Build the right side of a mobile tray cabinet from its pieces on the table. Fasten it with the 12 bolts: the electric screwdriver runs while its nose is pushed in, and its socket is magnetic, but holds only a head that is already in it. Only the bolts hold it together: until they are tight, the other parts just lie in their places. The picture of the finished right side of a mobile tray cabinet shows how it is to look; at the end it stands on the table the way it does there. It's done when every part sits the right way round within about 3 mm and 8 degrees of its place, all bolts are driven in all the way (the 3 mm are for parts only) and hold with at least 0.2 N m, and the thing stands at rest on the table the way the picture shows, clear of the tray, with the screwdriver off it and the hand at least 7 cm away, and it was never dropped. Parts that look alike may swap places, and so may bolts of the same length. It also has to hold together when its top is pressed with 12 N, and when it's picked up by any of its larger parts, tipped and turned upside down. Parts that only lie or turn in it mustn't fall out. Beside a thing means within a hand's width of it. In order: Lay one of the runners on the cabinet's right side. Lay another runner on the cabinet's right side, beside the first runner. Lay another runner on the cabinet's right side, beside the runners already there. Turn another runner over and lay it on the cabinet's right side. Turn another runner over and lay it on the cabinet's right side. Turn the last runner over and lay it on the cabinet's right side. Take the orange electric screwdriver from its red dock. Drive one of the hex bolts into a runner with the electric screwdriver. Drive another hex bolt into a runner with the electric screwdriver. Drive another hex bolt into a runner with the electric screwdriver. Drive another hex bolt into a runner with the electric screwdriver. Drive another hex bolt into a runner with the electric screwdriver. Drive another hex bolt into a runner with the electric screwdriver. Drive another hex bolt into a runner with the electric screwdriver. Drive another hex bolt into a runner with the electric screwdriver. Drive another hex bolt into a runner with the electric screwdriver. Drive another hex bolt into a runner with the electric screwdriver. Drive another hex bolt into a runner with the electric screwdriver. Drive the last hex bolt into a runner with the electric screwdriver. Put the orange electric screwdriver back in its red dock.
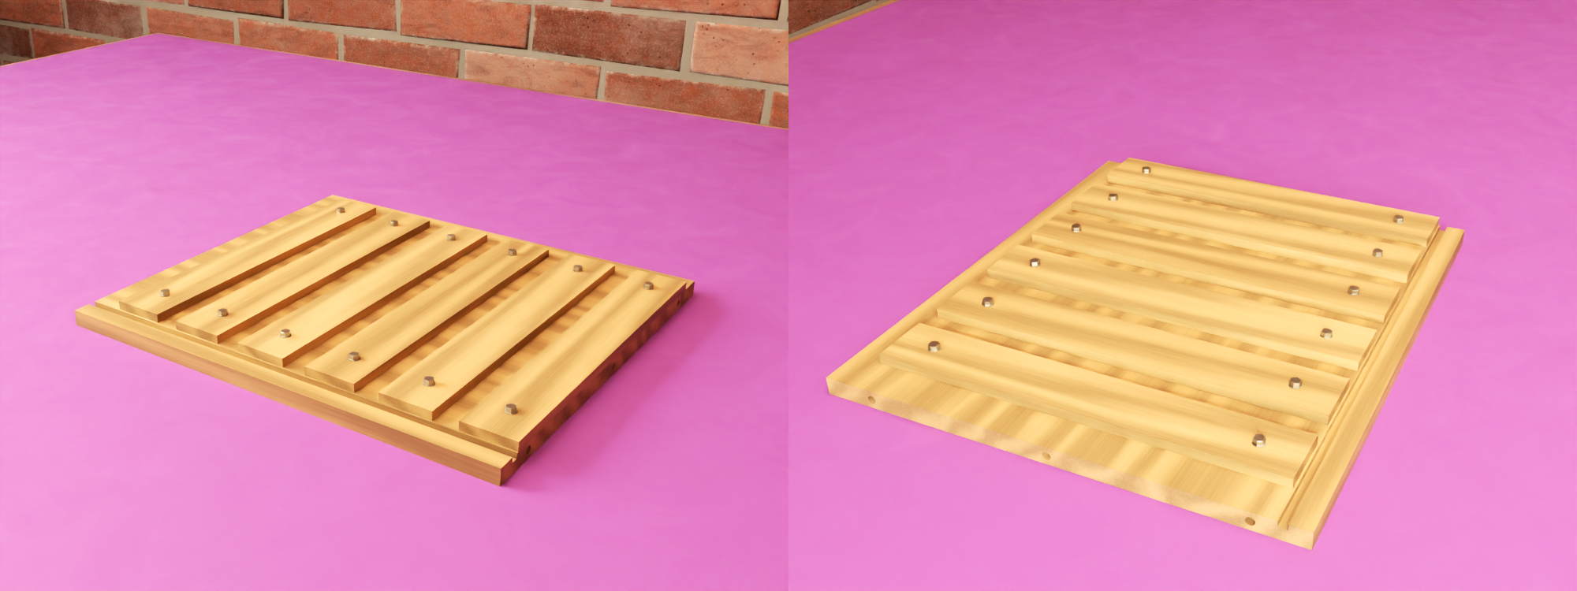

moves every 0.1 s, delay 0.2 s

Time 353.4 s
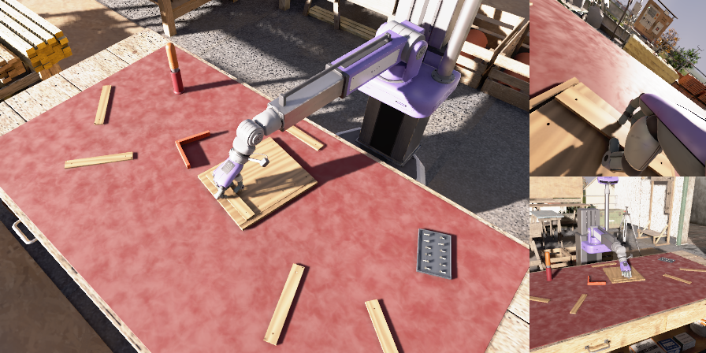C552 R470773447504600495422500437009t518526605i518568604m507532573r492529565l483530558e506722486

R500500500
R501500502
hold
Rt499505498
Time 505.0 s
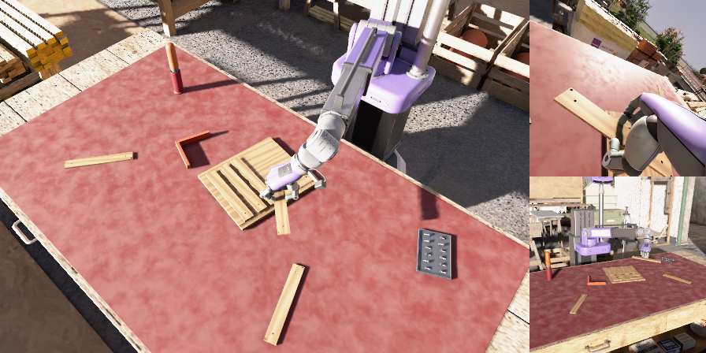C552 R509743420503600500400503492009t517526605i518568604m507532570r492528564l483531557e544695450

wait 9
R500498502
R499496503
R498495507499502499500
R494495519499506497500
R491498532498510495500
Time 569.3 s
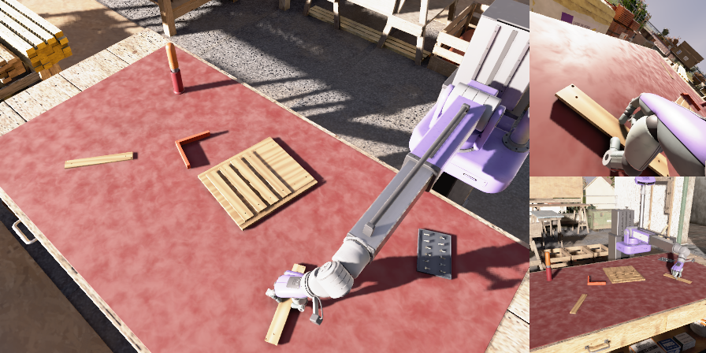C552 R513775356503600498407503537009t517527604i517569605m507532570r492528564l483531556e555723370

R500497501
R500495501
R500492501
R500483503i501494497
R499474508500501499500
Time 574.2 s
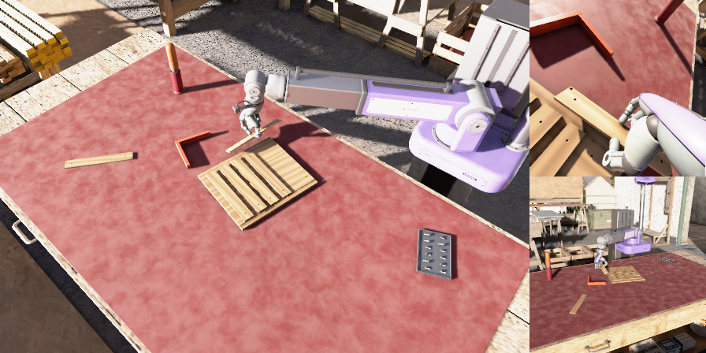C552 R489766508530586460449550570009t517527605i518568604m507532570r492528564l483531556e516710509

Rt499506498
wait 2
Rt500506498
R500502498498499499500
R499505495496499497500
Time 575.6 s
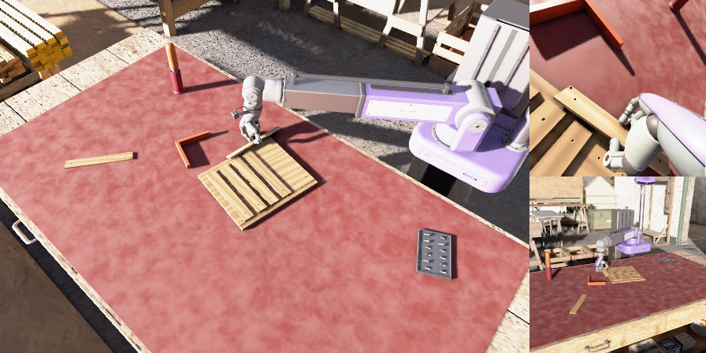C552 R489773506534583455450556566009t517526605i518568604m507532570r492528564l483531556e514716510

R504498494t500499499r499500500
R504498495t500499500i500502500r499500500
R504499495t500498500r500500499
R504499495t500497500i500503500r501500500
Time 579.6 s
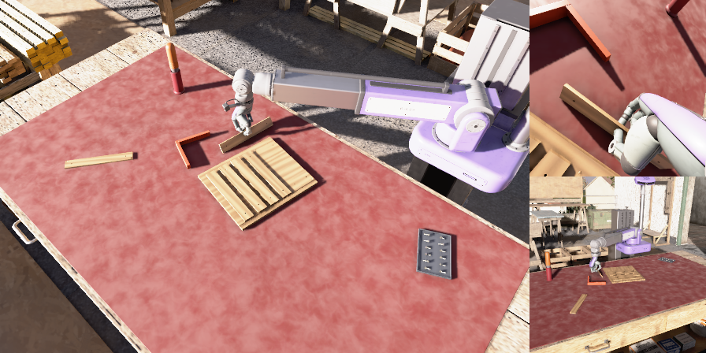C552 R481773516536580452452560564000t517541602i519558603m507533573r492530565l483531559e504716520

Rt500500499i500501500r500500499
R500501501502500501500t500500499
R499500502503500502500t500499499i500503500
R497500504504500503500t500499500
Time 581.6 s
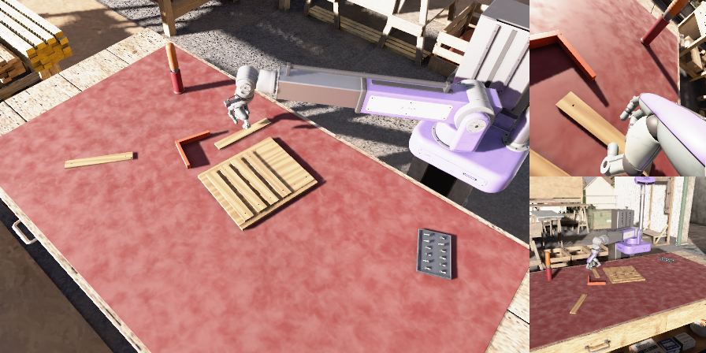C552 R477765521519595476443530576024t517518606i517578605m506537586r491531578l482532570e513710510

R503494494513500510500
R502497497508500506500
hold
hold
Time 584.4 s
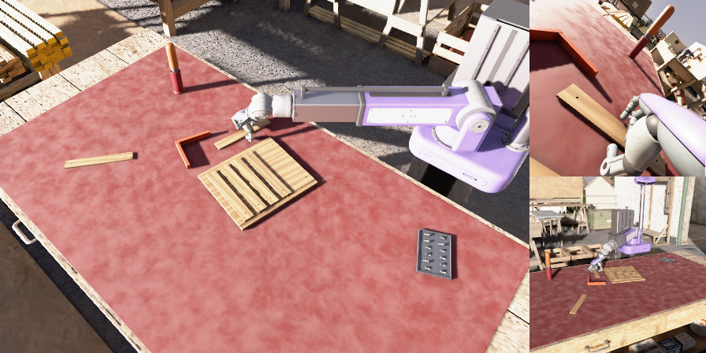C552 R478775520503600497441504581024t516518606i517578605m506536587r491531578l482532570e521723501

hold
hold
Ri499500500
hold
Ri499500501
hold
R501500500500501500500
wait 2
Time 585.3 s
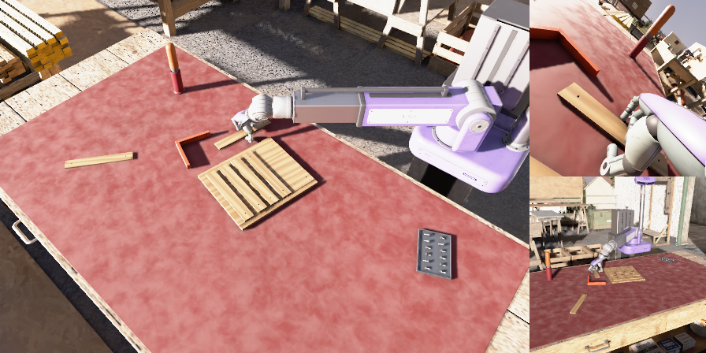C552 R478776520502600497441504581024t516518606i516578605m506536587r491531578l482532570e521724500

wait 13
R500501500t500503499i500497501
R500502500t500502500i500498500
Rt500507499i501493498m500499498r500499497l501500498
Rt501513496i502486495m500498496r500499496l501499496
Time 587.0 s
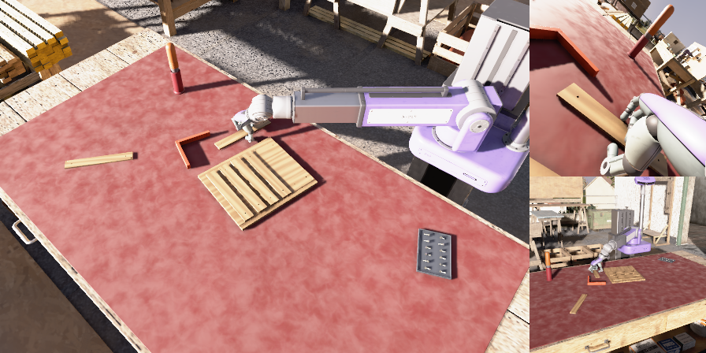C552 R478776520502600497442503581023t517519606i516577605m506536586r491531578l482532570e521724500

R501502499t501518494i503481492m500498496r500499496l502499496
Rt501514495i502486495m500498496r500499496l502499496
Rt501510496i501491499m501498496r500499496l502500496
Rt501506497i501495500m501499496r500499496l501499496
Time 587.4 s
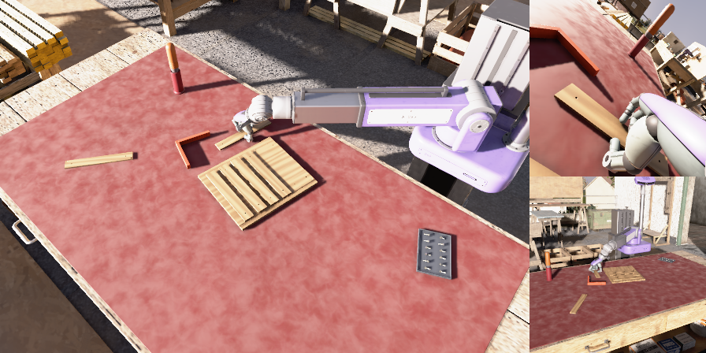C552 R478776520502600497442504581010t517526605i518569602m506534582r492530575l483531566e521724500

Rt501511494i501490497m500499496r500499496l501499496
Rm500499496r500499496l500499496
Rt502513494i502489497m500499496r500499496
R501500499t501512495m500499496r500499496l500501498
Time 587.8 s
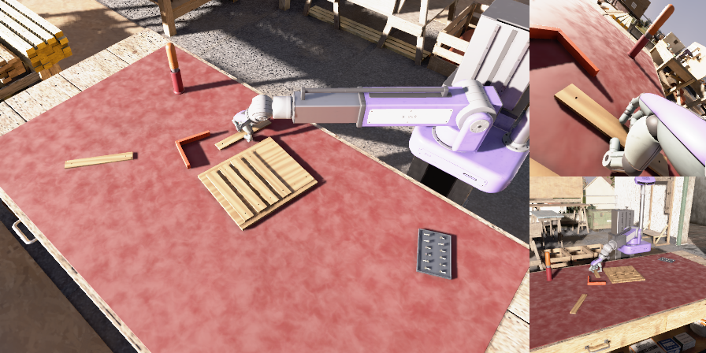C552 R478776520502600497442503581009t517526604i518569603m507532577r492529569l484530560e521724500

R501499499t501511496i501490498m500500496r500500496
R500499500l500501499
R500499500t501510496i501491497m500501498r500500497
R500499500t501509496m500501498r500500497
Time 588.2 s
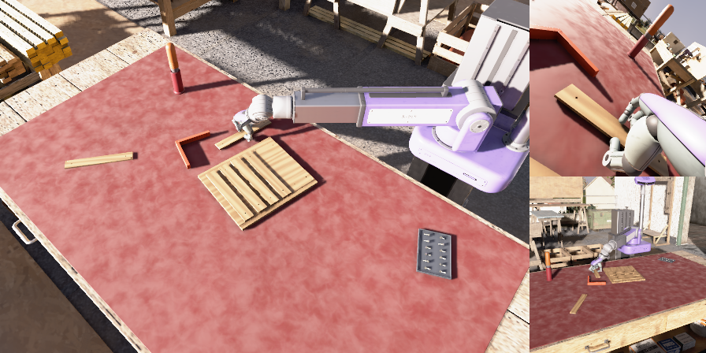C552 R478776520502600497442504581009t517527604i518569604m507532572r492528566l483531557e521724500

R500499500t501508497i501492497
R500498500t501507497i501493497l501500500
hold
Ri501494498
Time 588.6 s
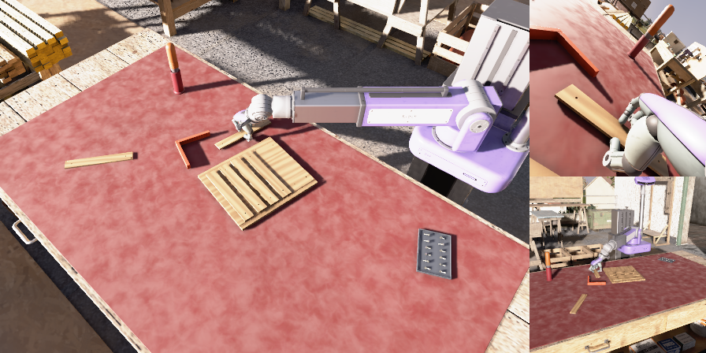C552 R478776520502600497442504581009t517527604i517569604m507533570r492528564l483531557e521723500

Rt500506498
hold
Rt500506498i501493497
hold
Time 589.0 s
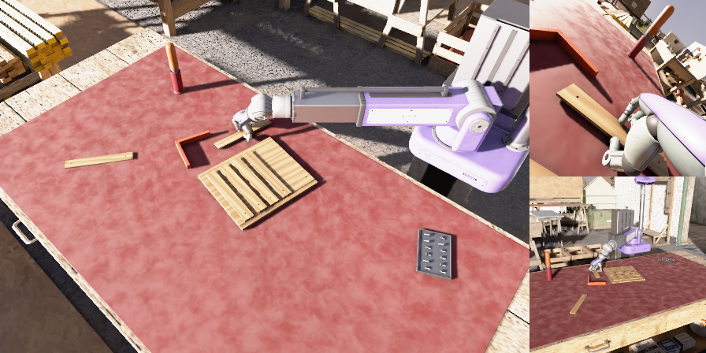C552 R478775520502600497442504581008t517527604i517568605m507533570r492528564l483531556e521723500

Ri501494498
Rt500505499
hold
R501498500t500504499i501495498
R501497500
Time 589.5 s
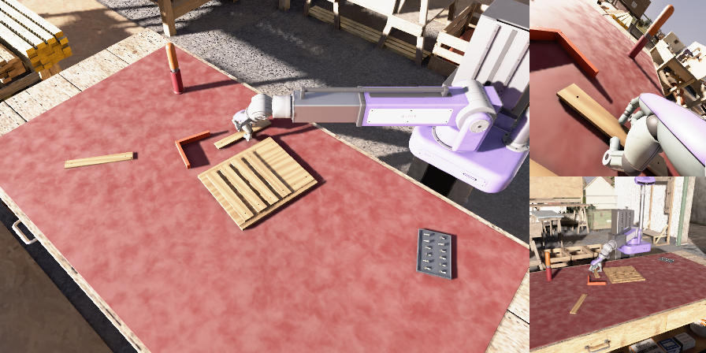C552 R478775520502600497442504581008t517527604i518568605m507533570r492528564l483531556e521723500

R501495500t500503499i501496498m500500501r499501499l500500502
R500492500m500500502r499501500
R501483499500499500500m500500503r499501501l501500503
R502473497500498499500t500502499i500497499m500500503l501500503
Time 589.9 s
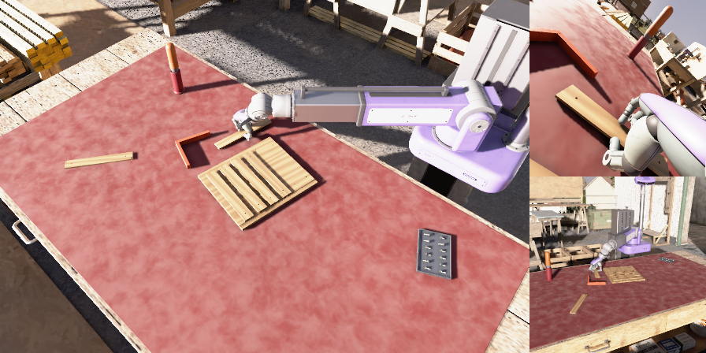C552 R478774520502600497442504581008t517527605i518568605m507533571r492529564l483531557e521722500

R506469492498493497500m500500503r500500501l501500503
R509473487497487494500t500503499
R512480484496483493500l501500503
R513485483495481493500m500501501r500501500
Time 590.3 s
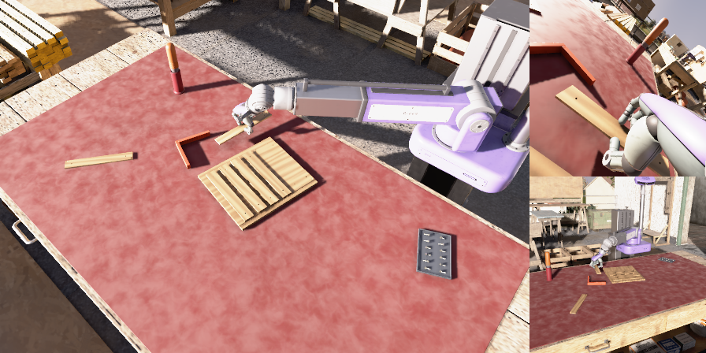C552 R479765518505600496437507578008t517527604i518568605m507533574r492529567l483531559e522715500

R514489482495481494500m500501502
R514491482495481495500
R514494481495481495500r499500500l500500502
R513495482495481496500
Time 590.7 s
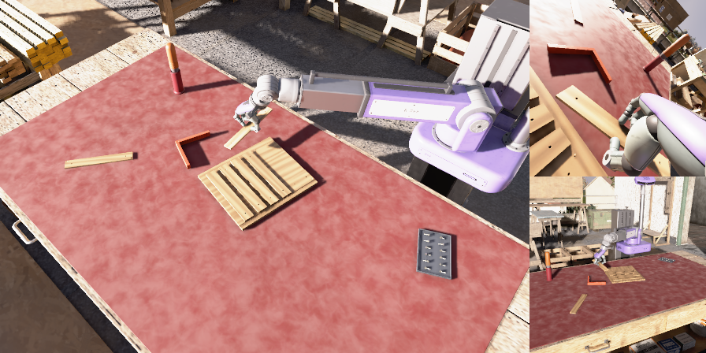C552 R485759511516599493421517559008t517527604i518568605m507533576r492530568l483531561e526708500

R512496482495481497500m500500501
R512496482495480497500
R513497481496480498500
R513498481496480499500
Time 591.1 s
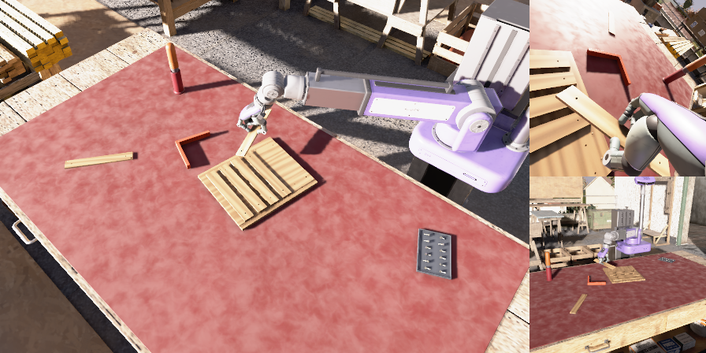C552 R490758504523597492409524535008t517527604i518568605m507533577r491530569l483531562e530705500

R513499482495481500500
R513499482495480501500
R514499482496480502500
R516500482496480502500
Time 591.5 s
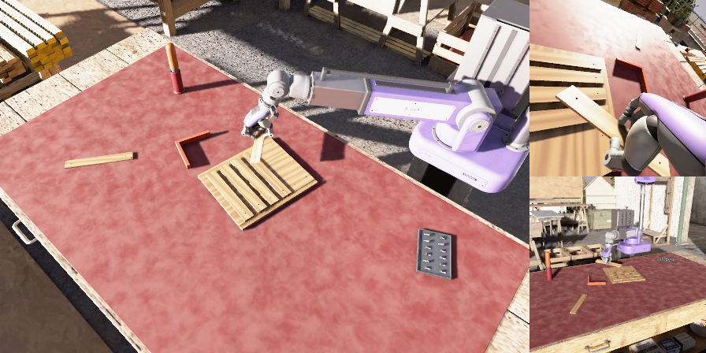C552 R495757496526596494404526508008t517527604i518568605m507533577r491530569l482531562e534704500

R516501482496481503500
R515502482496481503500
R515504481496481504500
R515505482495481505500
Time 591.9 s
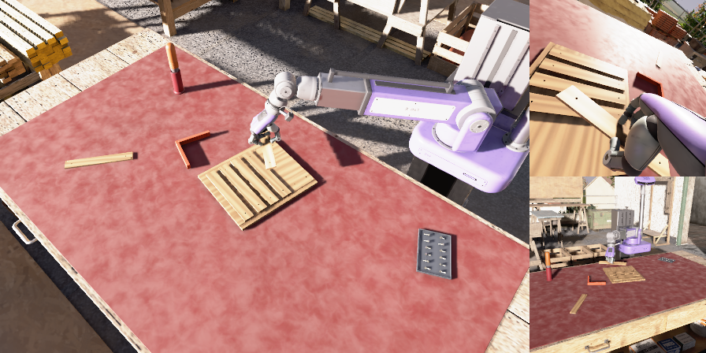C552 R502758488523597497405522477008t517527604i518568605m507533577r491530569l482531562e540706500

R514507482495481506500
R513508483496482507500
R512510484497484507500
R511511486497487506500
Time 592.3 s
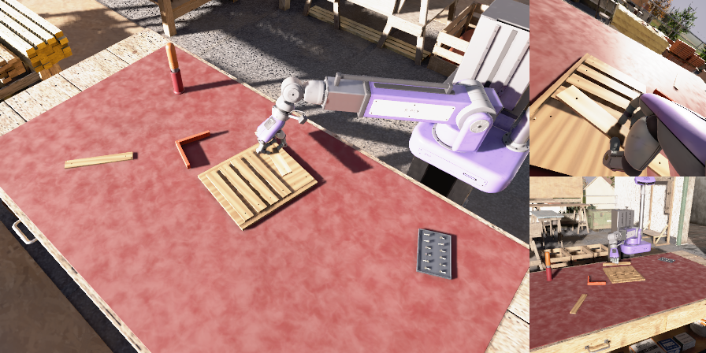C552 R507761481517599497413513452008t517527604i518568605m507533577r491530569l482531562e546710499

R509512490498491504500
R506512494498494503500
R503508497
hold
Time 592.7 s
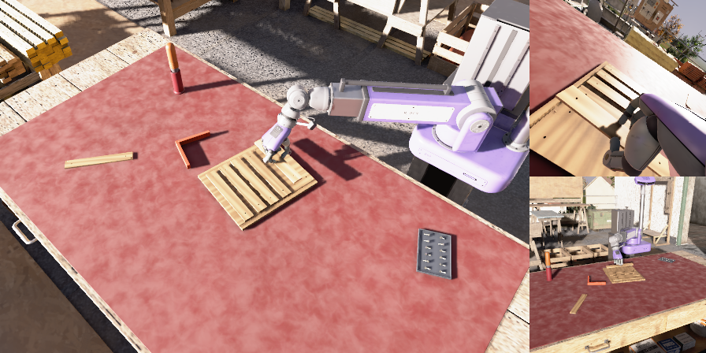C552 R510765477511599496420507441008t517527604i518568605m507533577r491530569l482531562e549714498

Rl501501502
hold
hold
Rr500500499l501500501
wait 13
R500501500
R500504500501499501500
R500507501501498503500
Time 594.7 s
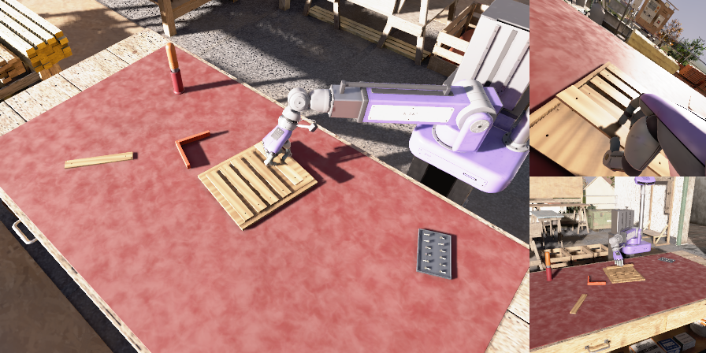C552 R511767477510599495420505440008t517527604i518568605m507533577r492530570l483531562e550716499

R501509502501497504500
R501509501501498504500
R500509500501498504500
R500507500
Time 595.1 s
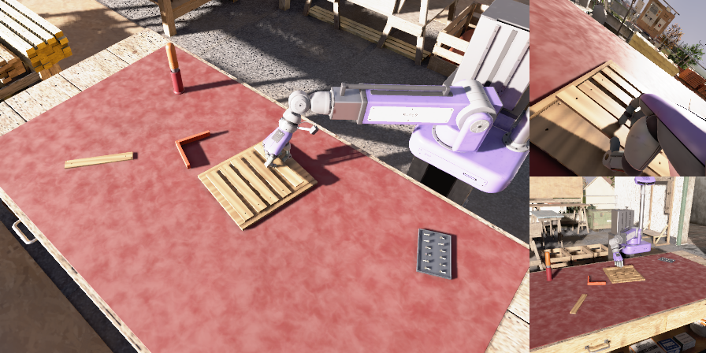C552 R510770477507600497422503437008t517527604i518568605m507533577r492530570l483531562e551718499

R500505500
R500503500
hold
R501500500
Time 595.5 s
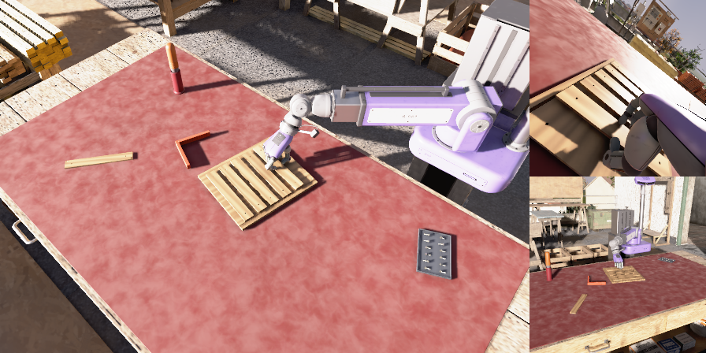C552 R510772477504600498423502436008t517527604i518568605m507533577r492530570l483531562e552721499

hold
hold
hold
hold
hold
Rr500500498
hold
Rl501500500
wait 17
R500500500
R500500501
hold
R501501501
R502500501
R502500501
R502500501i501496498m500500499
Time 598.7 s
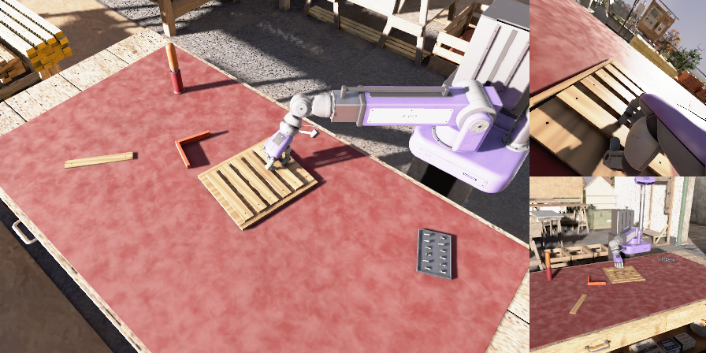C552 R510773477504600498423501436008t517527604i518568605m507533577r492530570l483531562e552722499

R501500501r500500498
R502500501
R502501501
Rl501500500
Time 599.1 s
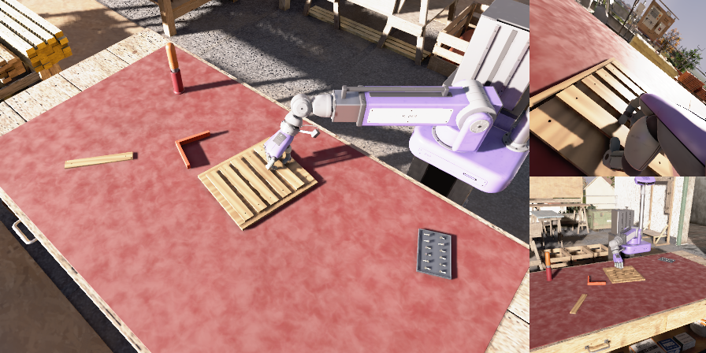C552 R511773478504600498423502436008t517527604i518568604m507533576r492530569l483531562e553722499

R501500501t500504499i500495498m500500499r500500497
Rm500499498r500500496l501500499
R500500500i501494498m500499497l501500498
R499501499m500499497r500500496
Rm500500497l500500499
R499500499
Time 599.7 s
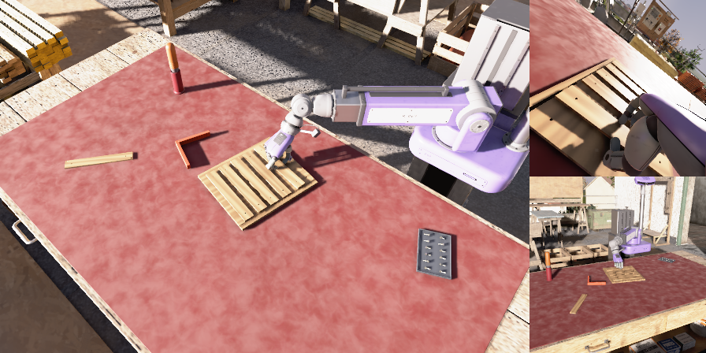C552 R511773478504600498423502436008t517527605i518568604m507533574r492530567l483531559e553722499

R499500499i500496499
R498500498m500500501
Rt500504499l501500501
R499501499m500500502r499500500l501500502
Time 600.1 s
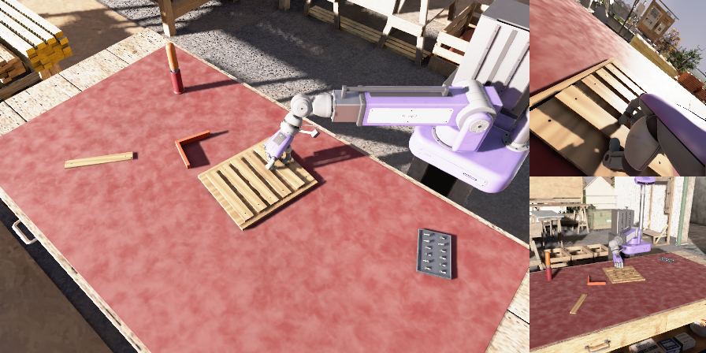C552 R511773478504600498423502436008t517526605i518567604m507533572r492530565l483531558e553722499

R499501499i500497499m500500502
R499500499m500500502r499500501l501500503
Rm500501502r500500501
R501500500i500498500m500501502r500500501l501501503
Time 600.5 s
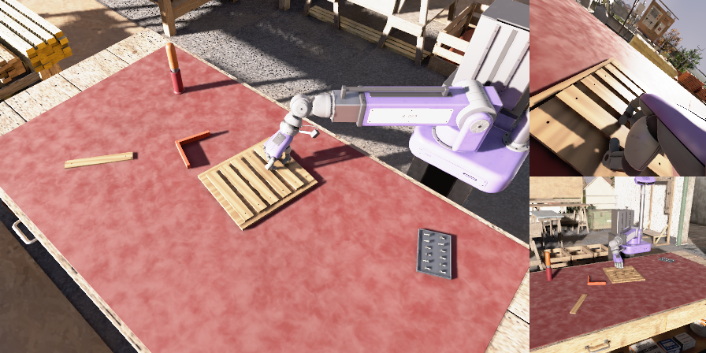C552 R510773478504600497423501437008t517526605i518567604m507533573r492530566l483530559e552722499

R501501501t499503499m500501502r500500501
Rt500503499m500500502l501501502
Rm500500502l501500502
Rr500500501
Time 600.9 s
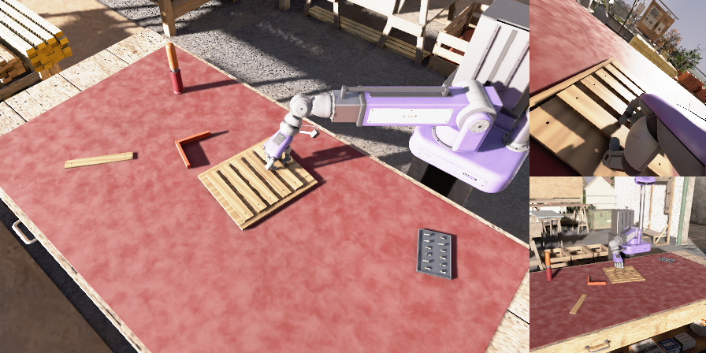C552 R510773477504600497423501437008t517527605i518568605m507533576r492530569l483531561e552722499

Rm500500502l500500502
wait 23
Rt500501500i500499500
Rt500499500i500501500
hold
Ri500501500
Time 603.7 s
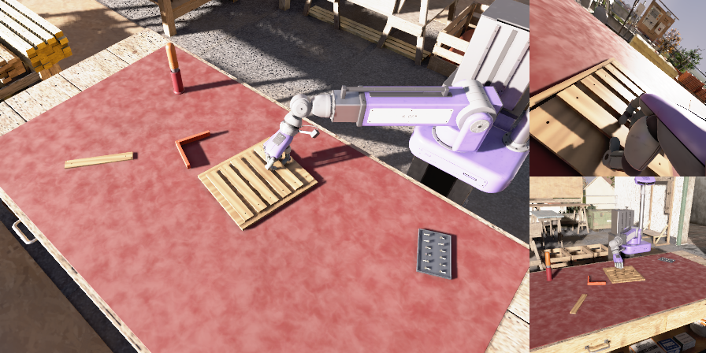C552 R510773478504600497423501436008t518527604i518568605m507533579r492530571l482531563e552722499

Rt500498500i500502500
Rt500498500i500503500
Rt499497500i499504501
Ri499504501
Rt500499500i499503501
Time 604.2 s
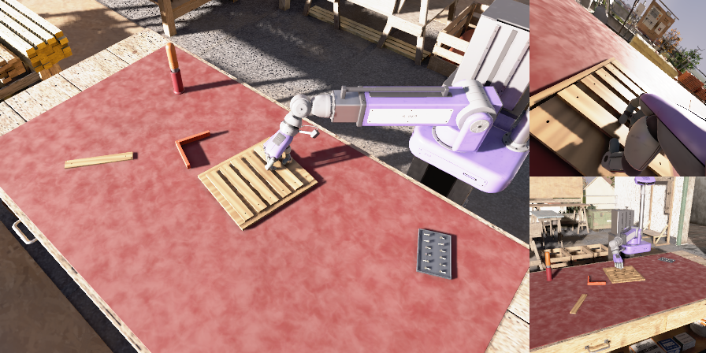C552 R510773478504600497423501436012t518525604i518570604m507533579r492530571l482531563e552722499

hold
R501499500
Ri500499500
hold
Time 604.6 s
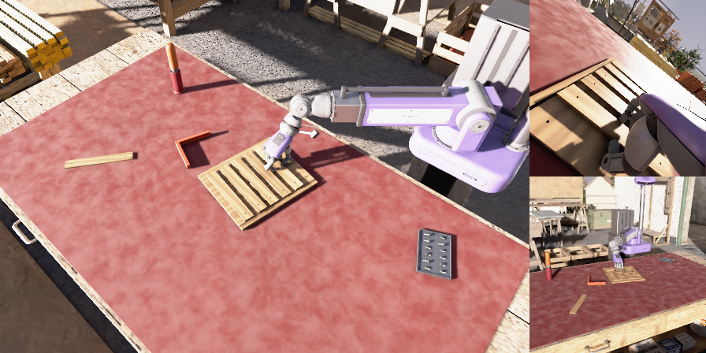C552 R510773478504600498423502436015t517523604i517573605m507533579r492530571l482531563e552722499

hold
hold
hold
hold
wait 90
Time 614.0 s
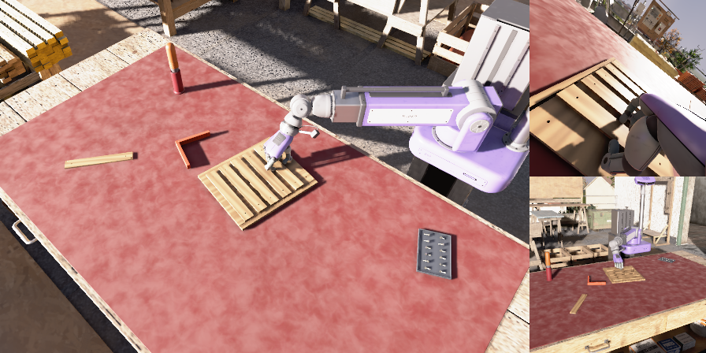C552 R511773478504600498423502436015t517523605i517573605m507533579r492530571l482531563e552722499

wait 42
R500499500
R500498500
R500496500
R500494500t500499500i500501500m500501502r500500502l500500502
R499488502t499496501i499504500m499502505r500501503
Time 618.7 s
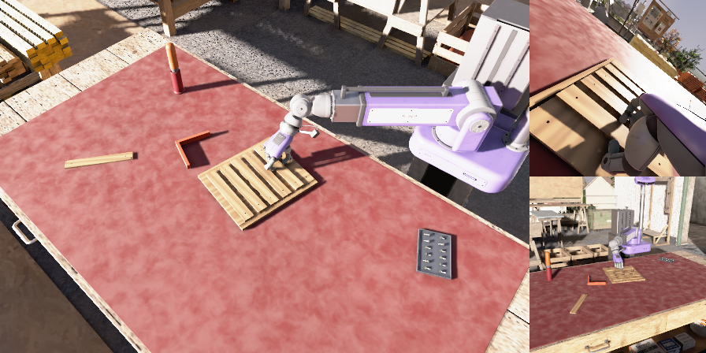C552 R510772478504600498423502436015t517523605i517572605m507533579r492530571l482531563e552721499

R496482505t499495502i499506500m499502506r499501503l500502504
R487478515501501500500m500502505r499501503l500502504
R477476526502502500500i500502500m500501503r499501503l500501502
R470477533503502501500m500501502r500500502l500501502
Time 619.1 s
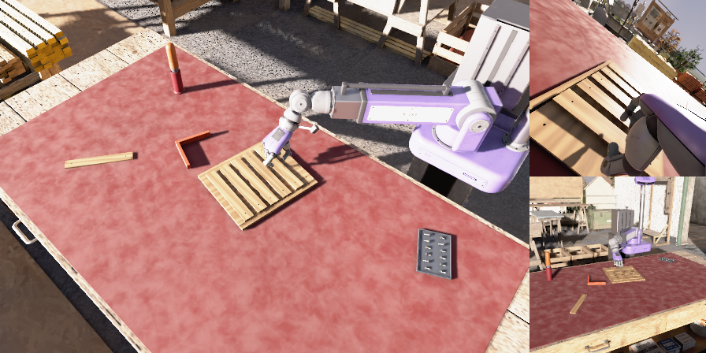C552 R509767479504600498423502436022t517519606i516577605m506535584r492531574l482532566e552718500

R470478533503502501500r500500502l500500502
R473481529502502501500
R477484523502502500500
R484489516l500500501
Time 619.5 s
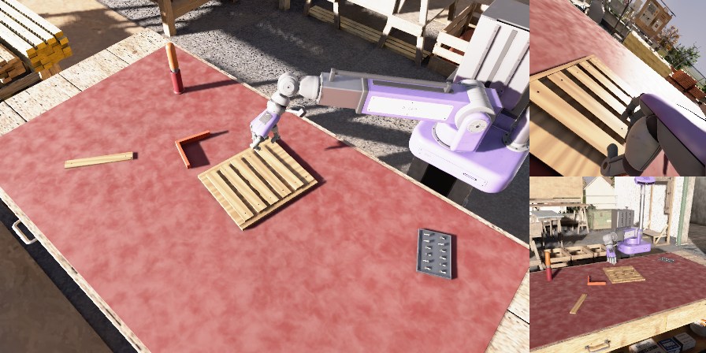C552 R497758492503600501421503439024t516518606i516578605m506536587r491531578l482532569e539709509

R489492510501501500500l500500502
R495495505501501501500
hold
hold
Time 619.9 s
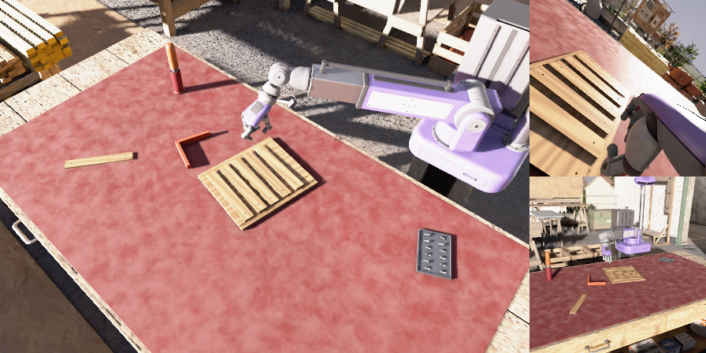C552 R491755497504600502420504440024t516518606i516578605m506536587r491531578l482532570e534706513

hold
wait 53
R501499499500501499500
R503499497500504497500
R505500494500507494500
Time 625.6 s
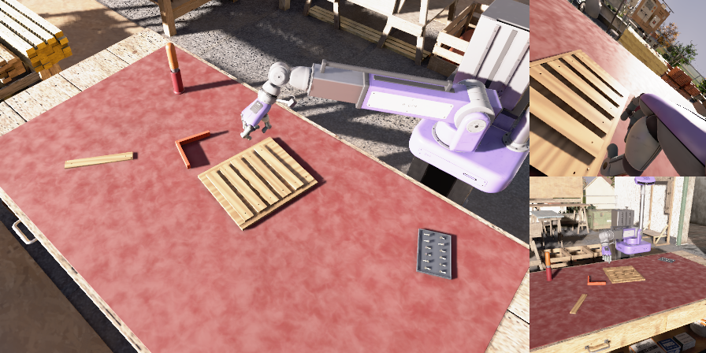C552 R491755497503600503420504441024t516518606i516578605m506536587r491531578l482532571e535706512

R508502491501511492500
R511503488502514490500
R513503486502516490500
R514503487502517490500
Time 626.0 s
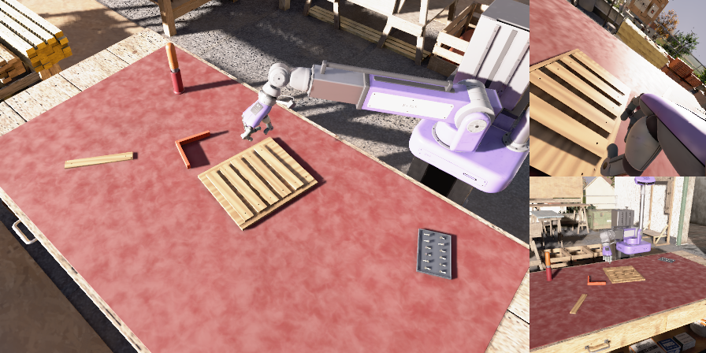C552 R494755495512599503414511450024t516518606i516578605m506536587r491531578l482532571e535705507

R514503487503517491500
R515503488503518492500
R515503487504518493500
R515503487504518494500
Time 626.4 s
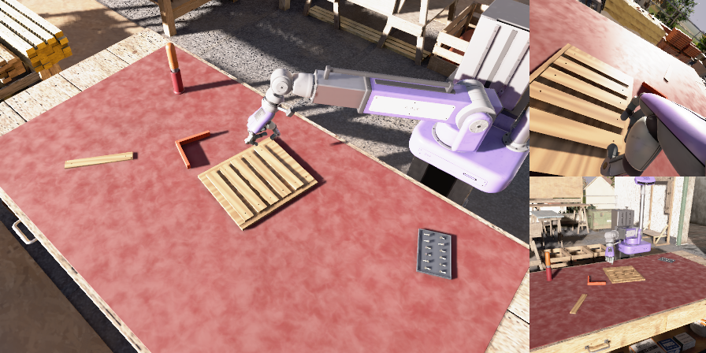C552 R499756490524597502408523469024t516518606i516578605m506536587r491531578l482532571e537704501

R515503487504518496500
R515503487505519497500
R515503488505519498500
R515504488505519499500
